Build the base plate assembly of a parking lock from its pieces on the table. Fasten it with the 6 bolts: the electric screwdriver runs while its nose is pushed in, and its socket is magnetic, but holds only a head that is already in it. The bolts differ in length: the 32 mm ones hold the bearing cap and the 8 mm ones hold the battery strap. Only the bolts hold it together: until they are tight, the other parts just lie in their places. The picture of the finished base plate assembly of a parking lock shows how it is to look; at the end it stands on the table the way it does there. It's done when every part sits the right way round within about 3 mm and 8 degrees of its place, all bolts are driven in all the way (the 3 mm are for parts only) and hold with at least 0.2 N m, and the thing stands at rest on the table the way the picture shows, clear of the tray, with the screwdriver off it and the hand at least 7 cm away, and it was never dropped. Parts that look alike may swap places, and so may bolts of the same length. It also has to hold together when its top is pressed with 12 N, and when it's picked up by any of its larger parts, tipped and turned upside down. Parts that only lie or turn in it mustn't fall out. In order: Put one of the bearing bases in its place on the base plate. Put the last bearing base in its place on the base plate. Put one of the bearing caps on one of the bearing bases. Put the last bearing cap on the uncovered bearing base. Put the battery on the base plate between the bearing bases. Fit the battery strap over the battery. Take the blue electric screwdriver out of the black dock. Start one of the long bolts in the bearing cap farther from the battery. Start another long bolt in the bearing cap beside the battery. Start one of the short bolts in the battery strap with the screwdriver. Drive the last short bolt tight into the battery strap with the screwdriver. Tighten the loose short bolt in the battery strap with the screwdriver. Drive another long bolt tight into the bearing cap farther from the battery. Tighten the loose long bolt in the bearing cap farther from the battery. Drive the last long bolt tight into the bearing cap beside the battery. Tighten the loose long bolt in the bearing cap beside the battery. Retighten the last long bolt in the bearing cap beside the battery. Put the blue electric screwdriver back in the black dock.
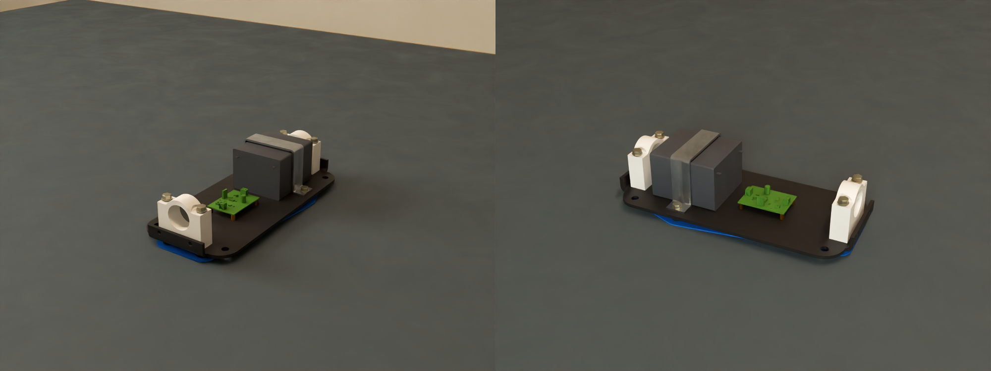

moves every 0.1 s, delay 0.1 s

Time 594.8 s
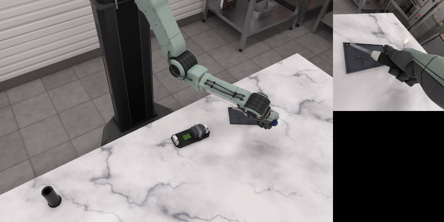C549 R599742434497600492576507564000t579614595i528538584m507537570r484538561e518685474

R501509501
R500505500
hold
hold
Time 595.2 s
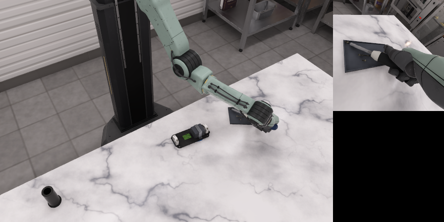C549 R600747434496600497575505566000t579614595i528538584m507537570r484538561e520682471

hold
hold
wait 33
R499499500
hold
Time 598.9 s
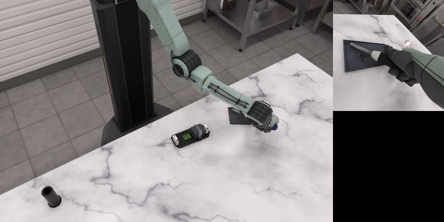C549 R600747434496600497575505566000t579614595i528538584m507537570r484538561e520682471

R499500501
R498500502
R497499503
R497499503499500500500
